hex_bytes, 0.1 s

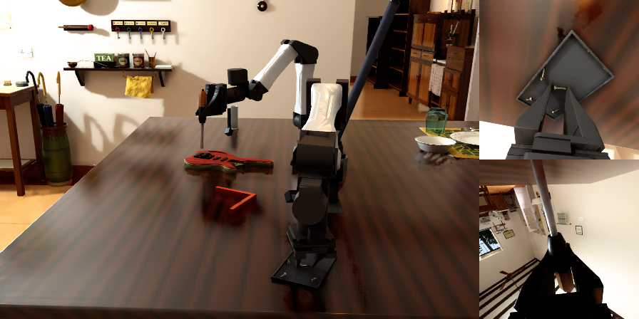R -133 326 1654, -72 5 -69, 69 2 -72, 27. L 138 487 896, -1 100 -1, 100 1 7, 28. Camera 1262, 0 28 96, 100 -1 0

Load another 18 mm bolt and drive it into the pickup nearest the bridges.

800800800800800800C638008008008008008009EE
